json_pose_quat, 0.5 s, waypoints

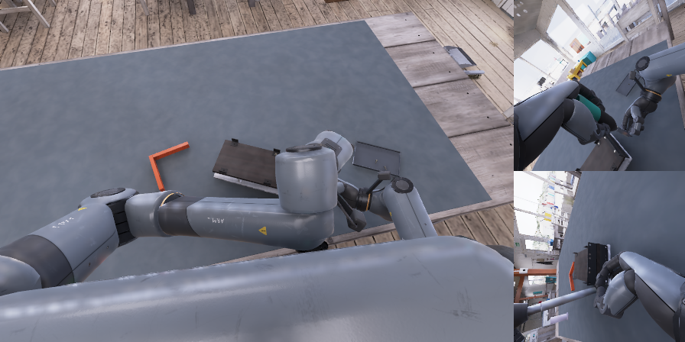R 350 -177 77, -6 99 10, 79 11 -60, 0, tips 16 40 107, 24 50 109, 6 44 66, -13 42 59. L 325 -178 246, 16 -4 -99, -69 71 -14, 25, tips 18 -26 123, 25 -67 124, 6 -68 124, -14 -61 121. Base. Camera 114 -8 689, 45 -6 -89, -12 -99 0
{"right": {"position": [0.350, -0.177, 0.077], "rotation": [0.674, -0.593, -0.315, -0.309], "gripper": 0.000, "thumb": [0.016, 0.040, 0.107], "index": [0.024, 0.050, 0.109], "middle": [0.006, 0.044, 0.066], "ring": [-0.013, 0.042, 0.059]}, "left": {"position": [0.325, -0.178, 0.246], "rotation": [0.066, -0.379, 0.922, -0.048], "gripper": 0.025, "thumb": [0.018, -0.026, 0.123], "index": [0.025, -0.067, 0.124], "middle": [0.006, -0.068, 0.124], "ring": [-0.014, -0.061, 0.121]}, "base": [0.000, 0.000, 0.000]}

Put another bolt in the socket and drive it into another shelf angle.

{"right": {"position": [0.350, -0.177, 0.078], "thumb": [0.018, 0.043, 0.106], "index": [0.024, 0.046, 0.107]}, "left": {"position": [0.321, -0.177, 0.246], "rotation": [0.080, -0.259, 0.961, -0.046], "gripper": 0.010, "thumb": [0.023, -0.065, 0.106], "index": [0.024, -0.043, 0.115], "middle": [0.005, -0.054, 0.118]}}
